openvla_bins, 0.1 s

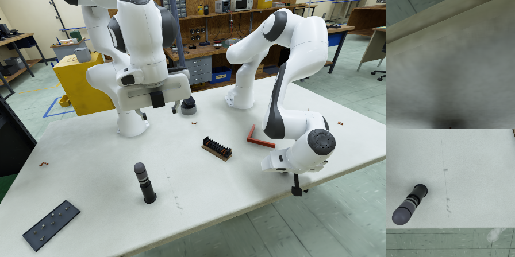R -102 -48 542, 7 81 59, 95 -24 21, 80. L 368 168 718, 10 48 87, -99 1 11, 1. Camera 1360, -7 -81 -59

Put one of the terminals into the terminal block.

133 130 127 134 142 131 127 127 122 124 128 128 128 0
